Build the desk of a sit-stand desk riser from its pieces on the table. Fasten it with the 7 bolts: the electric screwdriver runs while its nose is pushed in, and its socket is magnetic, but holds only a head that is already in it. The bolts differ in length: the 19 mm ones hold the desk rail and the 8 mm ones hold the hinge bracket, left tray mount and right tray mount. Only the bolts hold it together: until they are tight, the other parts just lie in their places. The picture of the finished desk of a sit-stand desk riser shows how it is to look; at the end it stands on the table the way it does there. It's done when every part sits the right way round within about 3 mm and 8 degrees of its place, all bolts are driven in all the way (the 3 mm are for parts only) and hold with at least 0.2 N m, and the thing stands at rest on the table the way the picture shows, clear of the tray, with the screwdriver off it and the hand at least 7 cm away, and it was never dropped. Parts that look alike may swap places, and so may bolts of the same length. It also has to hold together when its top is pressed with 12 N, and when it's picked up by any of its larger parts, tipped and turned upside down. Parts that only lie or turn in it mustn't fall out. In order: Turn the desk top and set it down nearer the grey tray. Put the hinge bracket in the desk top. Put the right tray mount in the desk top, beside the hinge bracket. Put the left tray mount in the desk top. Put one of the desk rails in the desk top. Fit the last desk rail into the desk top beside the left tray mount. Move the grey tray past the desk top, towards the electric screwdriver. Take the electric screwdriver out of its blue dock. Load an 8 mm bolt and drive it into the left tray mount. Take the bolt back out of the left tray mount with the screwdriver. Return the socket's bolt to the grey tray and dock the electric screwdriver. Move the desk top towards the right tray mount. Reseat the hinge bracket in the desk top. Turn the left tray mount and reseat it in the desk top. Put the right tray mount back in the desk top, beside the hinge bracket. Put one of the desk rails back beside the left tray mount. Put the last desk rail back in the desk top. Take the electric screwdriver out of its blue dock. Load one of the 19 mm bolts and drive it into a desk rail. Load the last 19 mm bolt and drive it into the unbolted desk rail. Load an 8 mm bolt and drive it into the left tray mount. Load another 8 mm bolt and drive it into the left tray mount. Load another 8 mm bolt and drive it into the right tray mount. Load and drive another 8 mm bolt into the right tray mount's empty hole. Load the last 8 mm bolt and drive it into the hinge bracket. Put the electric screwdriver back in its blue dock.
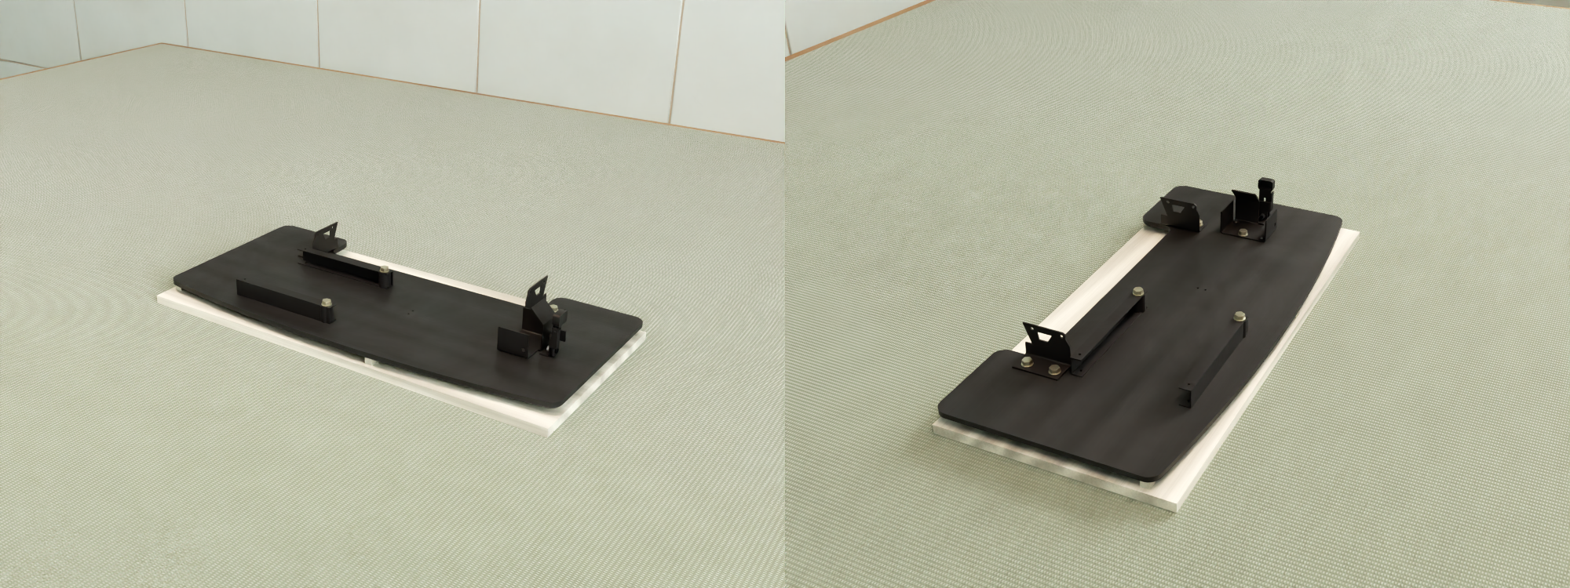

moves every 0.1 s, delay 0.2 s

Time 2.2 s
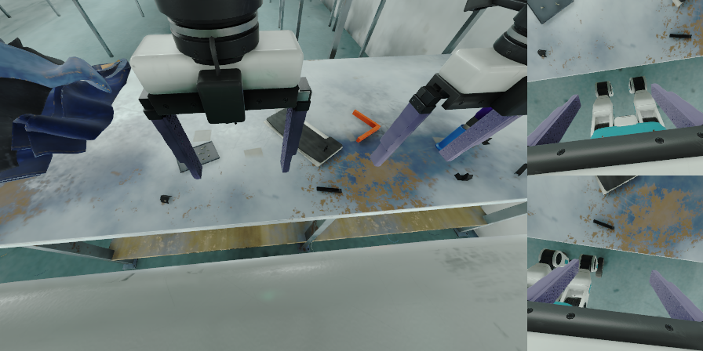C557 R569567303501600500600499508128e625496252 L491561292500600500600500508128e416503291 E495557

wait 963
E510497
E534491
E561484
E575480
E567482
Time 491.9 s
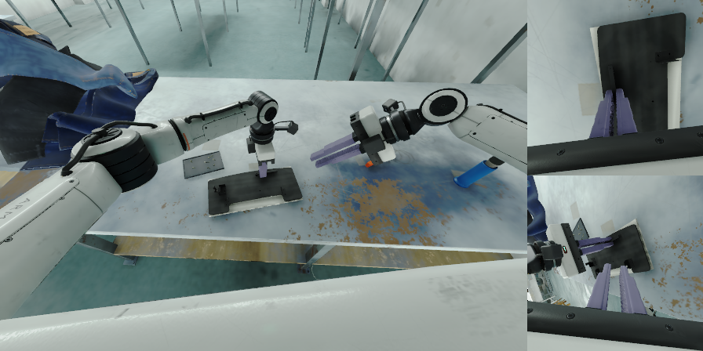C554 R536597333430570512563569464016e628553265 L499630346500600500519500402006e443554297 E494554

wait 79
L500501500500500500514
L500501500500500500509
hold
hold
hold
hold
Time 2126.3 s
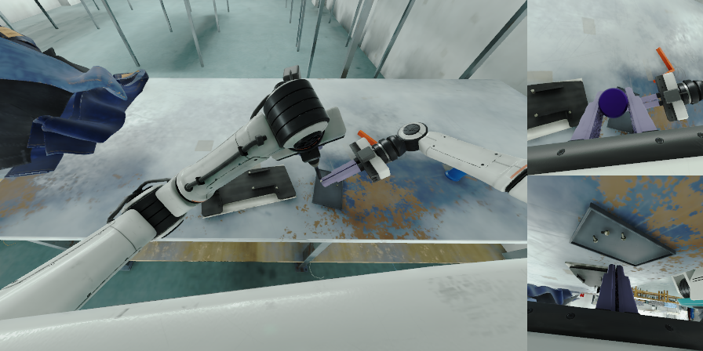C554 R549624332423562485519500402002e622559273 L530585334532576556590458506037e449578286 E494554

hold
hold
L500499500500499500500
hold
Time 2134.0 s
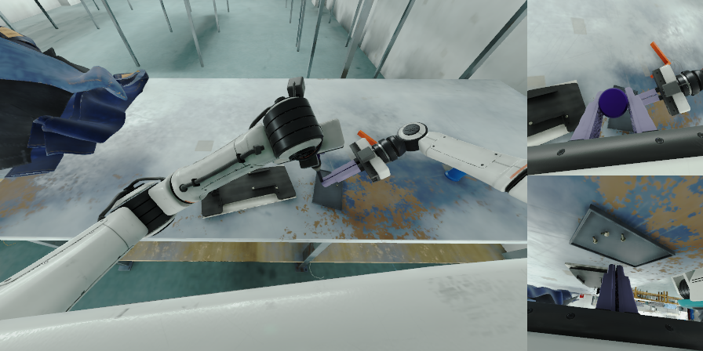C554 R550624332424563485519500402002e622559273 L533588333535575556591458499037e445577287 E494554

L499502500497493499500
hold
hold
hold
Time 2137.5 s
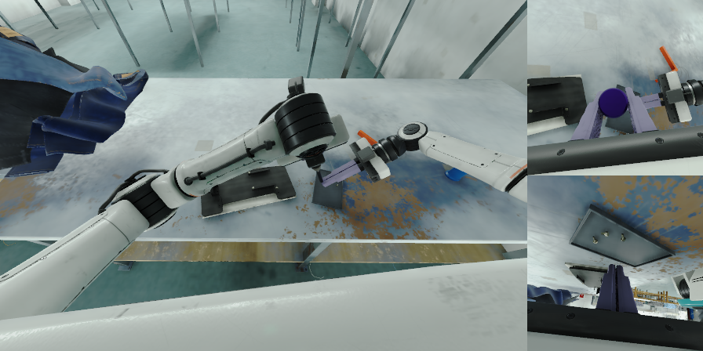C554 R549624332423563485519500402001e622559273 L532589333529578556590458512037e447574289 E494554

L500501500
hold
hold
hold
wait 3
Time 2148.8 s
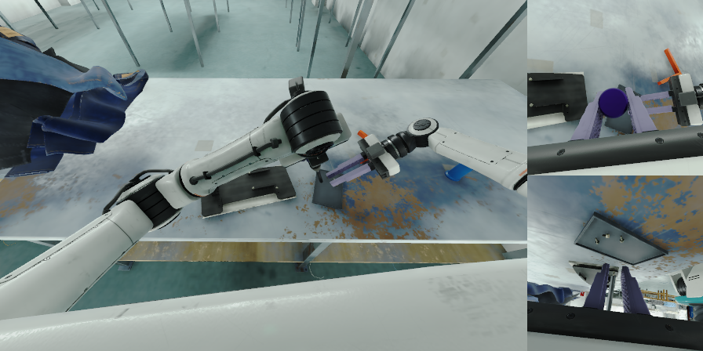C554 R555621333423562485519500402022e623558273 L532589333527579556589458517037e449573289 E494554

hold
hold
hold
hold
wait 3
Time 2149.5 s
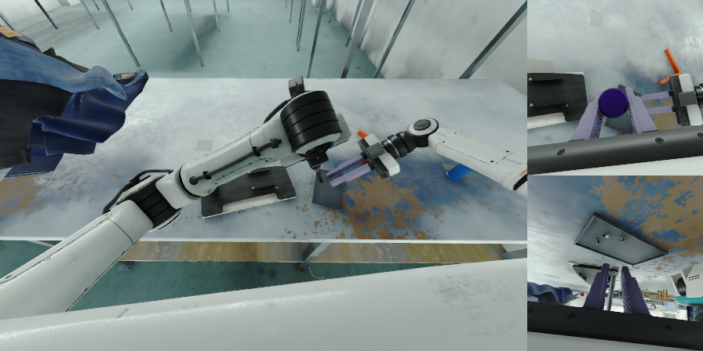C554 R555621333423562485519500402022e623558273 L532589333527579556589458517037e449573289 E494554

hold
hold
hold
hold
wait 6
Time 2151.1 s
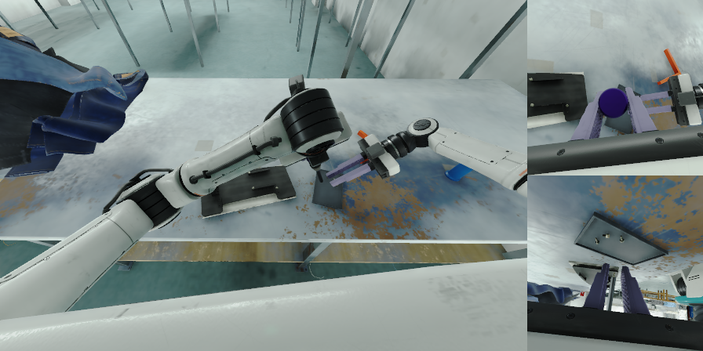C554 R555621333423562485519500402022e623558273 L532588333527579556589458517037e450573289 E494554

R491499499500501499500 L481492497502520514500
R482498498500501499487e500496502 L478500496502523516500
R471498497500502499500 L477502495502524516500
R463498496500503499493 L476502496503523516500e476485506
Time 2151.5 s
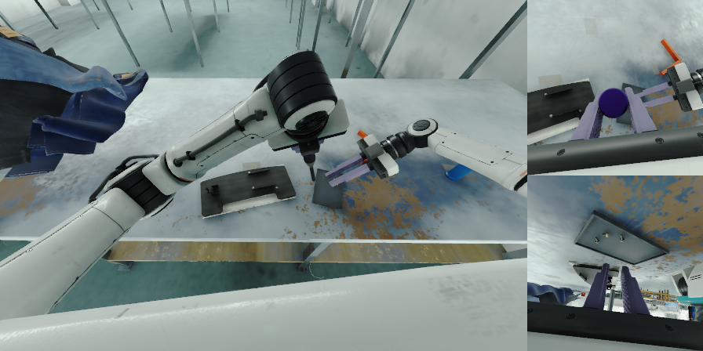C554 R553621333423562485518500402020e623558273 L527581332527581552596471497037e446567293 E494554

R459498495500503499500 L479504496502520514500e475479507
R458498496500503499500 L484506497501516511500
R457497496500503499500 L491508499501509506500
R460499497500503500500 L497509499500503502500
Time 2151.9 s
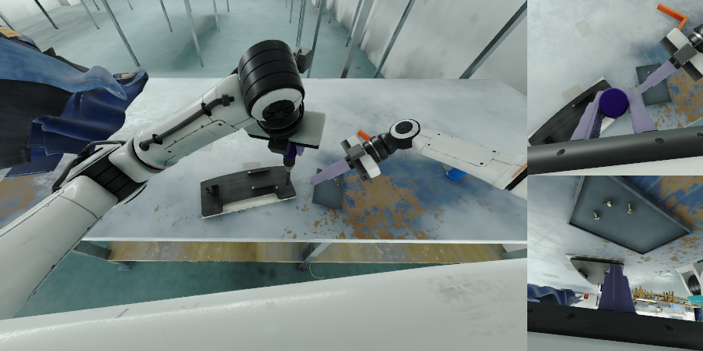C554 R540620331423563488515499401000e622558274 L518583330524585547594492466037e434560295 E494554

R472508498501502500500 L500509499
R485516498 L500507500
R494516499500501500500
R500512500
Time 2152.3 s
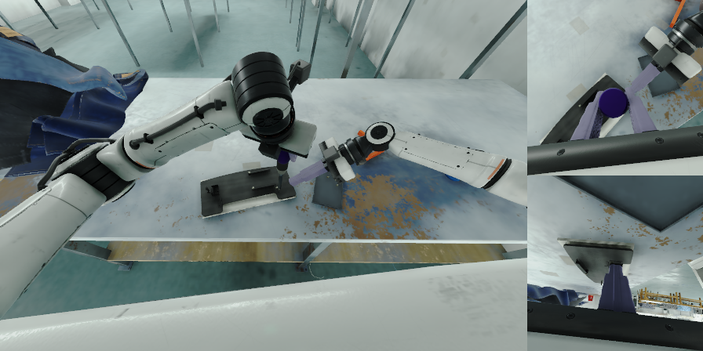C554 R522620330424564491511499401000e618560278 L514587330523587545589499455037e431561295 E494554

R501507500 L500499500
R500504501
hold
hold
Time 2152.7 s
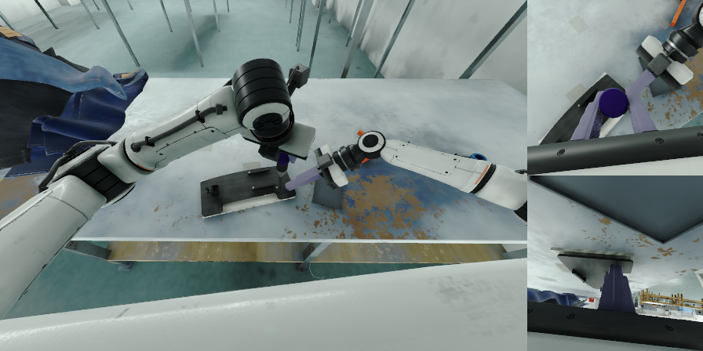C554 R520627330424564492510499401000e616563279 L514588330523587545590499455037e431561295 E494554

hold
R501502499 L500499500500500501500
hold
hold
hold
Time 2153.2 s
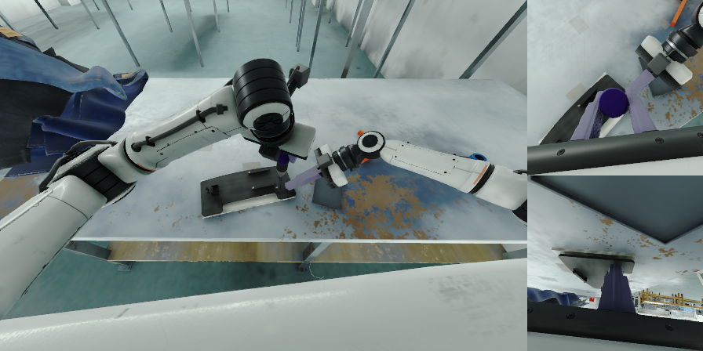C554 R520627330424564492510499400000e616563279 L514588330522587545590500456037e431561295 E494554

hold
hold
hold
hold
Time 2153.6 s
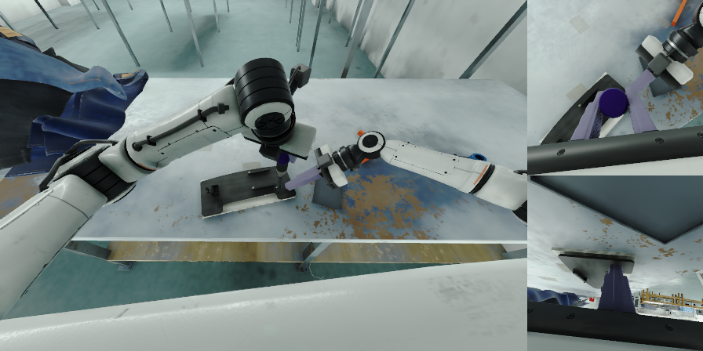C554 R520627330424564492510499400000e616563279 L514588330522587545590500456037e432561295 E494554

hold
hold
hold
hold
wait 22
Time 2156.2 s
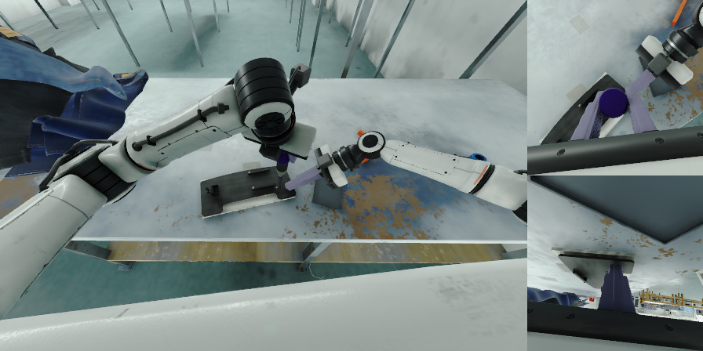C554 R520627330424564492510499400000e616563279 L514588330522587545590500455037e432561295 E494554

hold
hold
hold
hold
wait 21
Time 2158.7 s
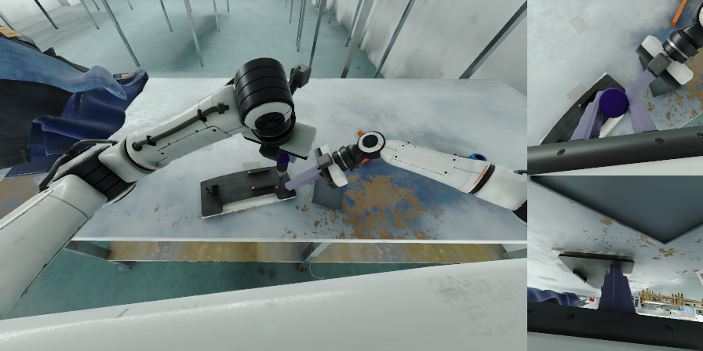C554 R520627330424564492510499400000e616563279 L514588330522587545590500455037e432561295 E494554

hold
hold
hold
hold
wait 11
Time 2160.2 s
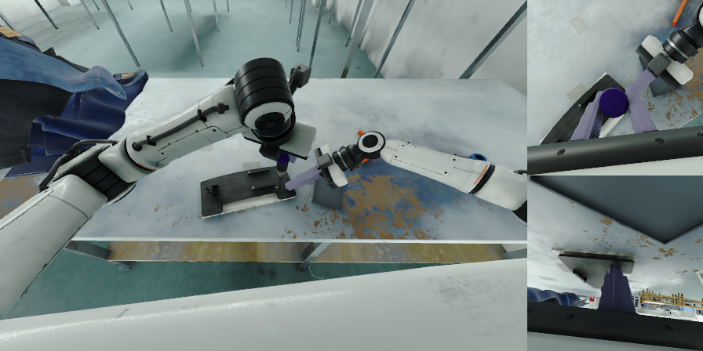C554 R520627330424564492510499400000e616563279 L514588330522587545590500455037e432561295 E494554

hold
hold
hold
hold
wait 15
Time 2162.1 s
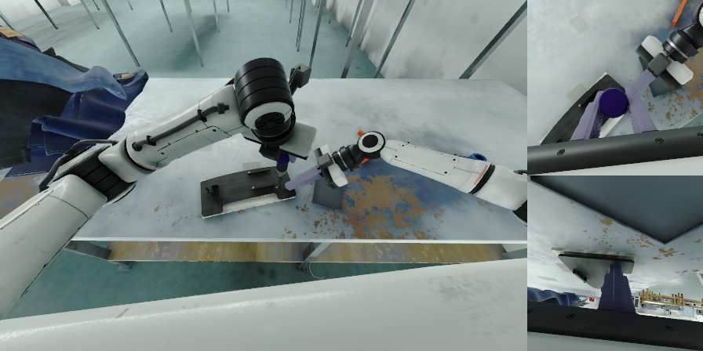C554 R520627330424564492510499400000e616563279 L514588330522587545590500455037e432561295 E494554

hold
hold
hold
hold
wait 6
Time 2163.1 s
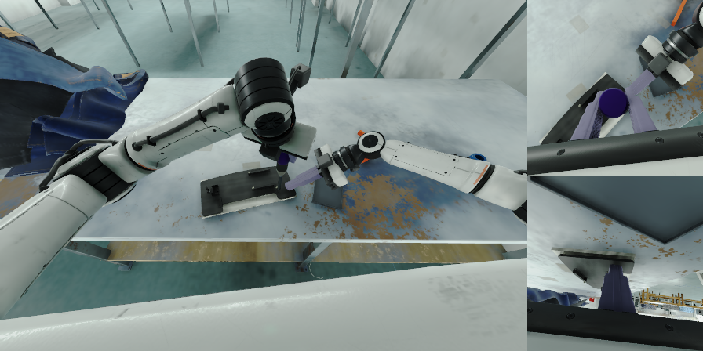C554 R520627330424564492510499400000e616563279 L514588330522587545590500455037e432561295 E494554

hold
hold
hold
hold
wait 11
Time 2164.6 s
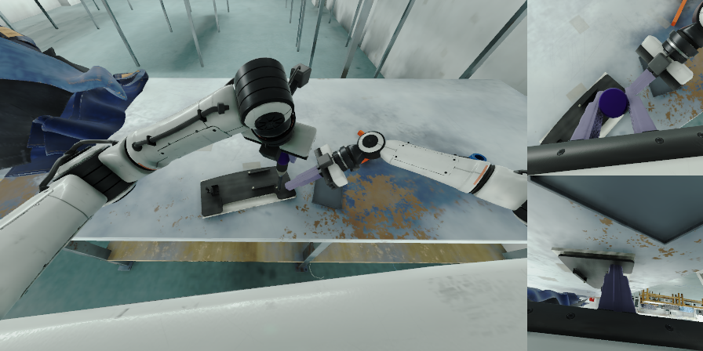C554 R520627330424564492510499400000e616563279 L514588330522587545590500455037e432561295 E494554

hold
hold
hold
hold
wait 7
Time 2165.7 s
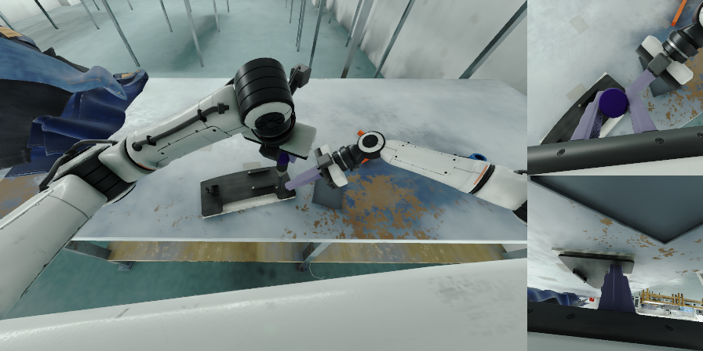C554 R520627330424564492510499400000e616563279 L514588330522587545590500455037e432561295 E494554

hold
hold
hold
hold
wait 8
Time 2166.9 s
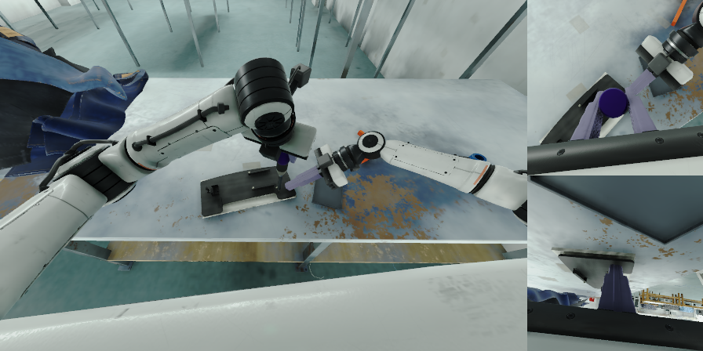C554 R520627330424564492510499400000e616563279 L514588330522587545590500455037e432561295 E494554

hold
hold
hold
hold
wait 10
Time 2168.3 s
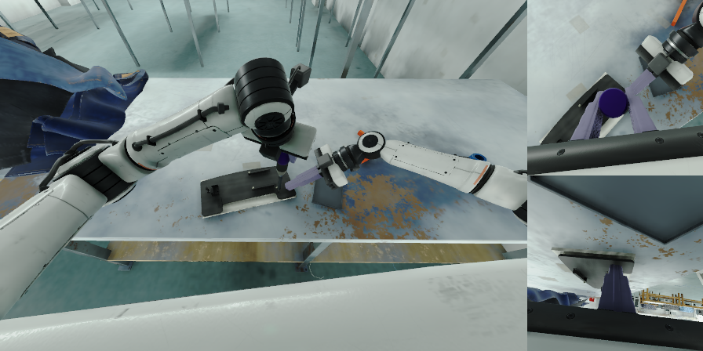C554 R520627330424564492510499400000e616563279 L514588330522587545590500455037e432561295 E494554

hold
hold
hold
hold
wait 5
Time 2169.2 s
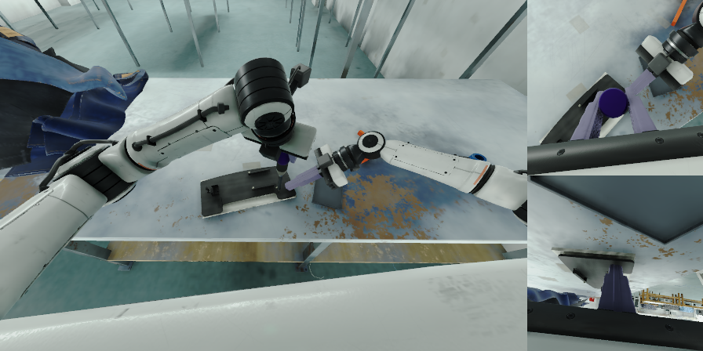C554 R520627330424564492510499400000e616563279 L514588330522587545590500455037e432561295 E494554

hold
hold
hold
hold
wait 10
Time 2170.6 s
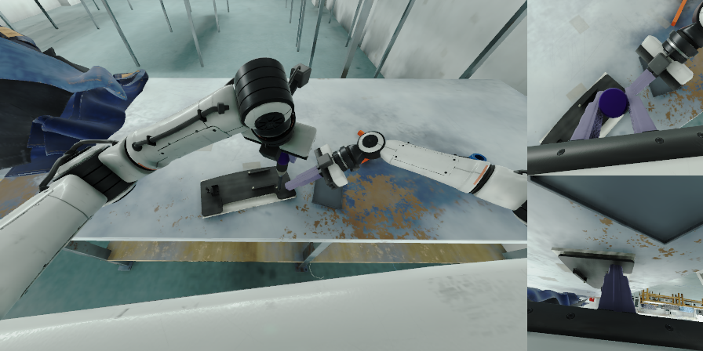C554 R520627330424564492510499400000e616563279 L514588330522587545590500455037e432561295 E494554

hold
hold
hold
hold
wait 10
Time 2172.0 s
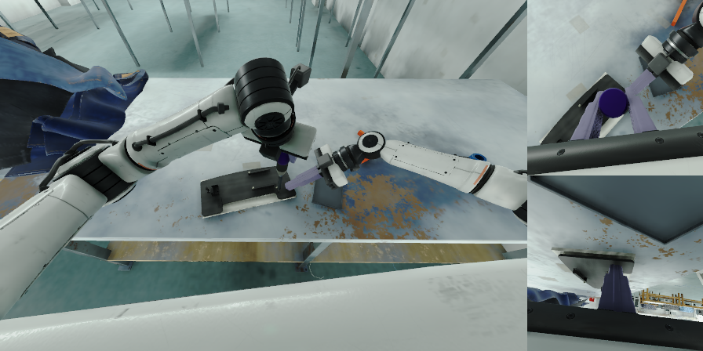C554 R520627330424564492510499400000e616563279 L514588330522587545590500455037e432561295 E494554

hold
hold
hold
hold
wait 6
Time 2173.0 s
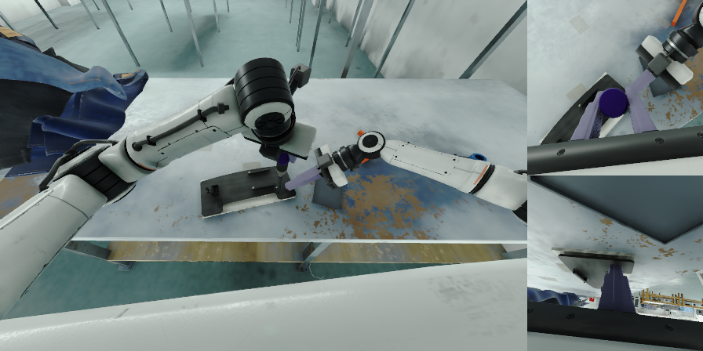C554 R520627330424564492510499400000e616563279 L514588330522587545590500455037e432561295 E494554

hold
hold
hold
hold
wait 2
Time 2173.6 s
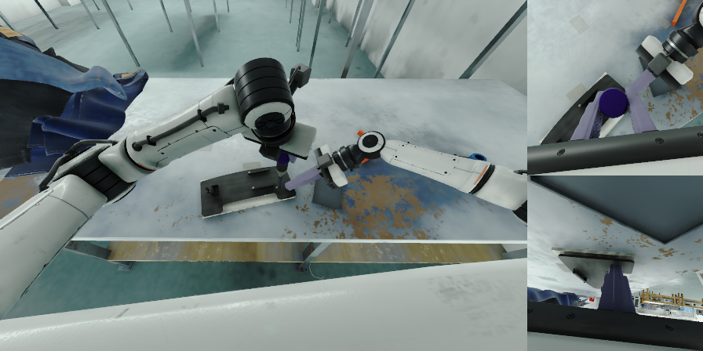C554 R520627330424564492510499400000e616563279 L514588330522587545590500455037e432561295 E494554

hold
hold
hold
hold
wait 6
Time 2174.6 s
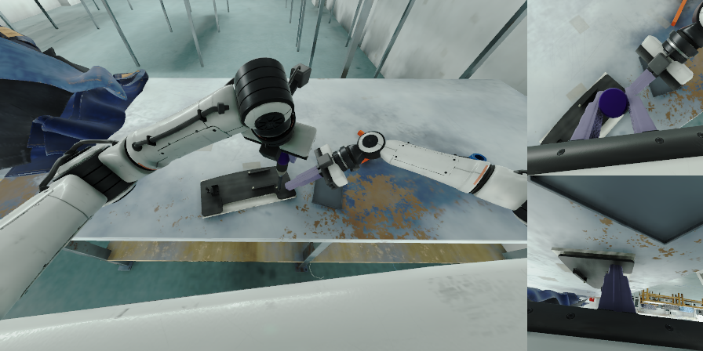C554 R520627330424564492510499400000e616563279 L514588330522587545590500455037e432561295 E494554

hold
hold
hold
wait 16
L500500500
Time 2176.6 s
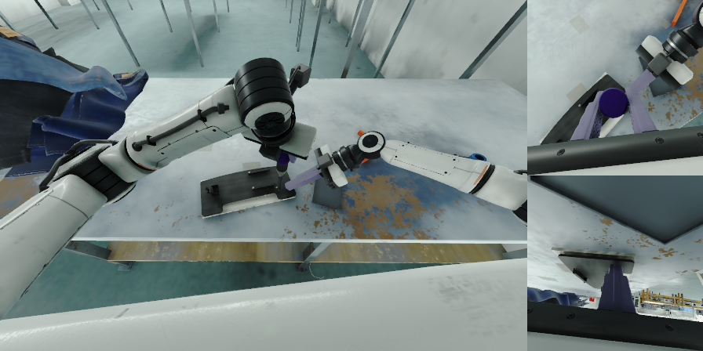C554 R520627330424564492510499400000e616563279 L514588330522587545590500455037e432561295 E494554

L501502500e498498500
L501503500
L500503500
L500503499
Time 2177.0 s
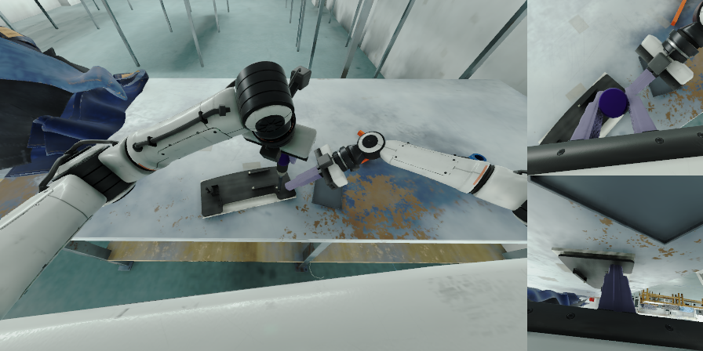C554 R520627330424564492510499400000e616563279 L515589330522587545590500455037e431561295 E494554

L500503499
hold
L500501500
hold
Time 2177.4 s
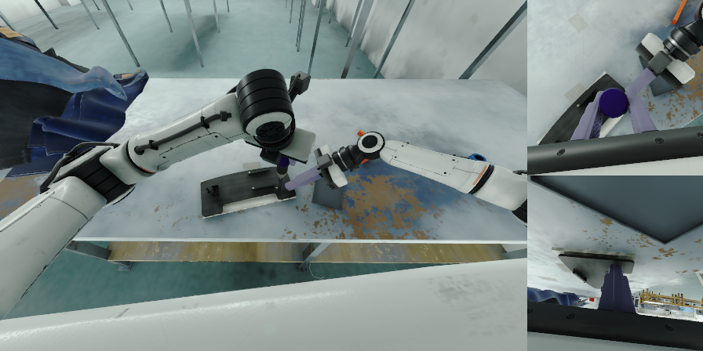C554 R520627330424564492510499400000e616563279 L515591330522587545590500455037e431562295 E494554

L500501500
hold
L499501500
hold
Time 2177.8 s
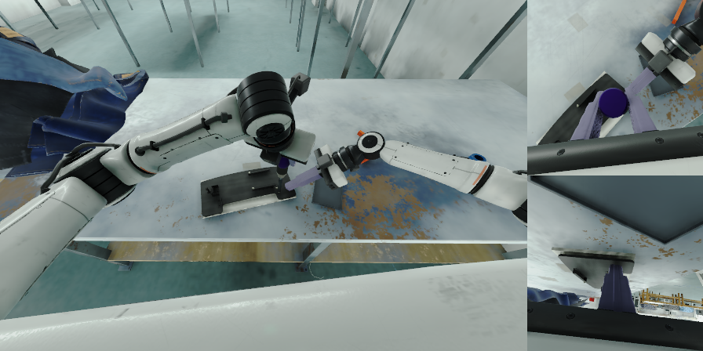C554 R520627330424564492510499400000e616563279 L515591330522587545590500455037e431562294 E494554

L500500499
L500500500
L500501500
hold
L500500500
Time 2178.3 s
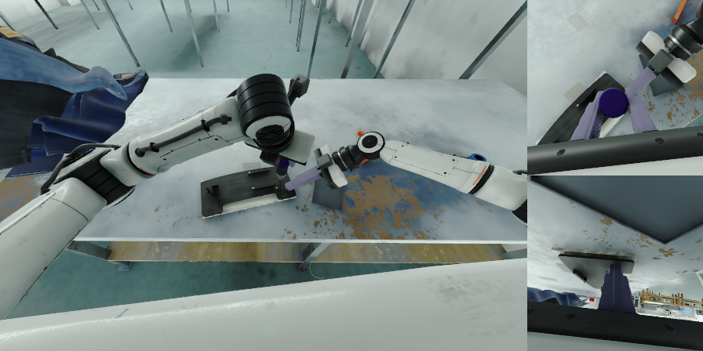C554 R520627330424564492510499400000e616563279 L515592330522587545590500455037e431562294 E494554

L500500500
L500501500
hold
hold
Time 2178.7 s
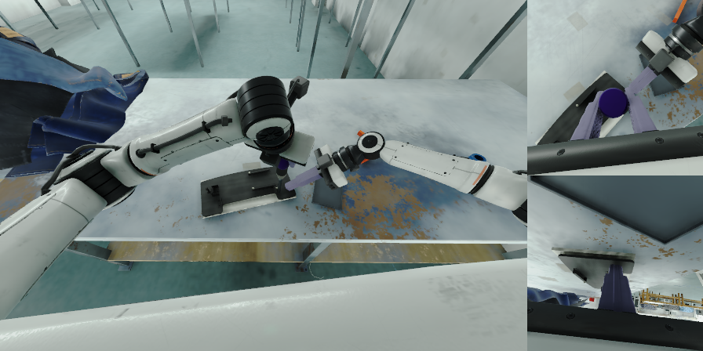C554 R520627330424564492510499400000e616563279 L515593330522587545590500455037e431563294 E494554

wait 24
L500503499
L500507499
L500509500
L500511500
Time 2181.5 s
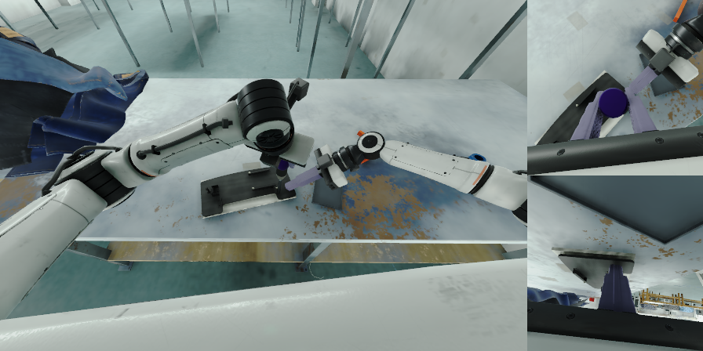C554 R520627330424564492510499400000e616563279 L515594330522587545590501455037e431563294 E494554

hold
hold
hold
hold
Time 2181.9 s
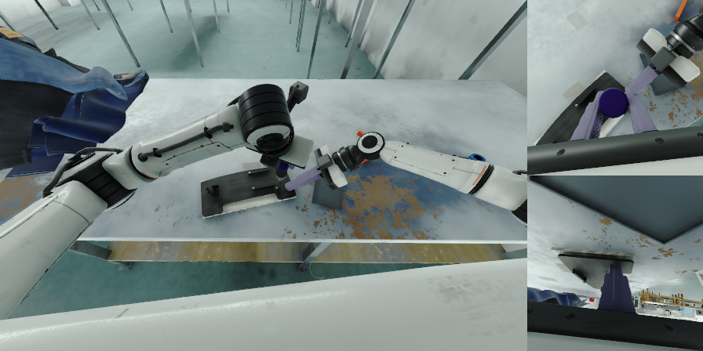C554 R520627330424564492510499400000e616563279 L515594330522586545590501456037e430564294 E494554

hold
hold
L500507500
hold
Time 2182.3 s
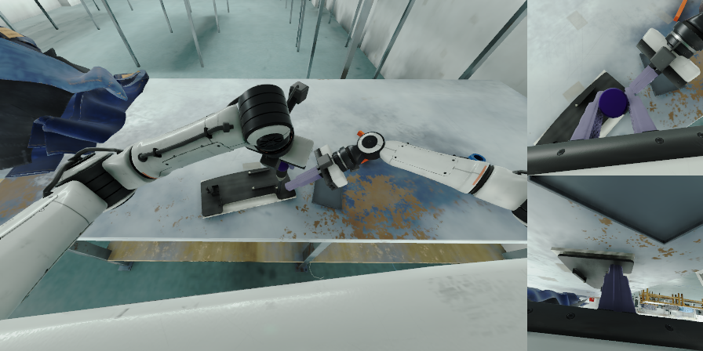C554 R520627330424564492510499400000e616563279 L515595330522586545590501456037e430564294 E494554

L500507500
hold
L500508500
hold
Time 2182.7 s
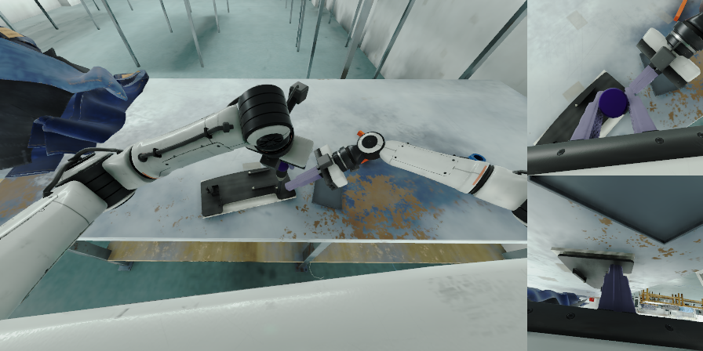C554 R520627330424564492510499400000e616563279 L515595330522586545590501456037e430564294 E494554

hold
hold
hold
hold
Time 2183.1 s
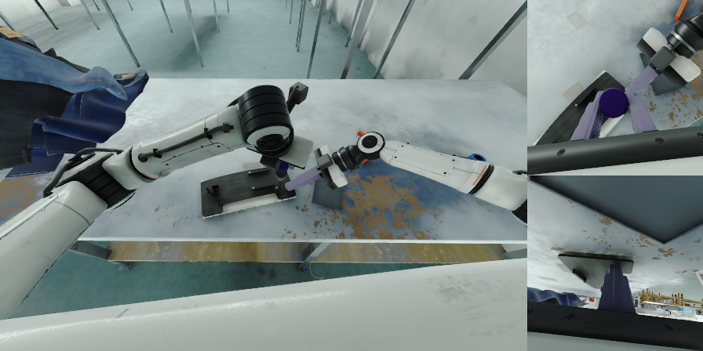C554 R520627330424564492510499400000e616563279 L515595330522586545590501456037e430564294 E494554

hold
hold
L500508500
hold
